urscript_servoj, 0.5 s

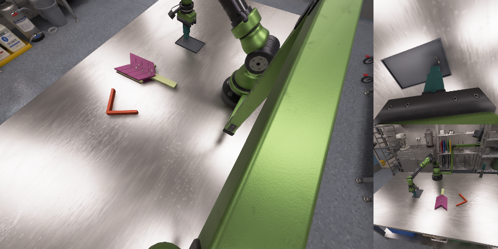R joints -4 50 -46 93 24 64 29, 416 -211 782, 0 0 -100, 98 -20 0, 0. Camera 11 450 1282, 21 -34 -92, -85 -52 0
servoj([-0.0741, 0.8709, -0.7946, 1.6274, 0.4255, 1.1227, 0.4986])
rq_move(255)

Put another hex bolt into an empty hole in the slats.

servoj([-0.0899, 0.8418, -0.7978, 1.6946, 0.4385, 1.0814, 0.4896])
rq_move(247)
